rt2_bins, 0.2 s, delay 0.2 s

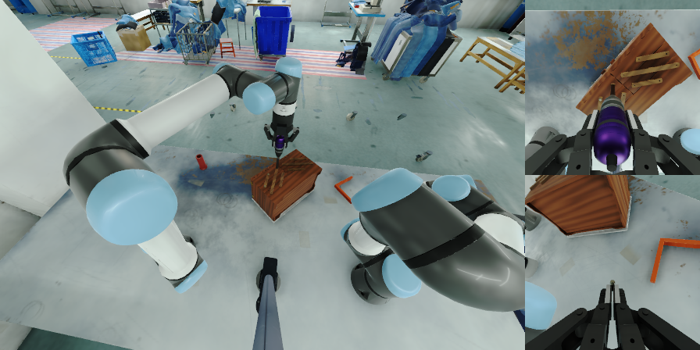R 360 -418 171, 11 69 -71, 79 -50 -36, 2. L 452 19 365, -2 1 -100, 0 -100 -1, 36. Camera -87 11 856, 60 9 -80, 15 -99 0

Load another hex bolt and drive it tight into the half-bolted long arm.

0 131 151 137 144 111 139 250 128 128 128 128 128 128 178
